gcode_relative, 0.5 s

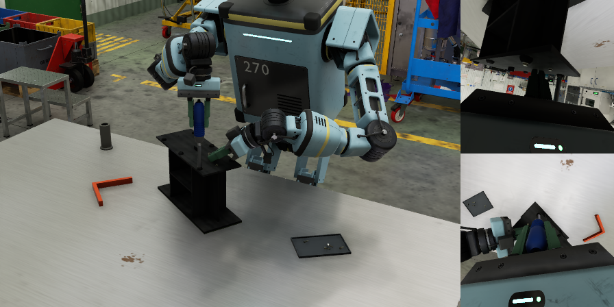R 543 8 332, 12 7 -99, 49 -87 0, 29. L 484 17 207, 21 -80 -56, 97 26 0, 2. Base. Camera 1841 858 966, -78 -45 -42, -50 86 1

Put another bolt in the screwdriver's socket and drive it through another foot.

T1 G91 G1 X0.0 Y0.0 Z0.0 A0.0 B0.0 C0.0 S0.4
T2 G91 G1 X-0.3 Y-0.1 Z-6.8 A0.0 B0.0 C0.0 S2.8
